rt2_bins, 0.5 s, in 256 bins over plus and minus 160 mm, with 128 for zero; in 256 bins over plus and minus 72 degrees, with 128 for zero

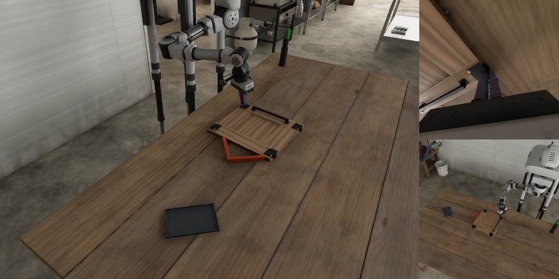R 521 -289 30, 9 18 -98, -90 43 0, 5. Base. Camera 1024 -1329 672, -44 67 -60, 83 56 0

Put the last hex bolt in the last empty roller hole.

0 126 128 128 127 127 91 244 128 128 128
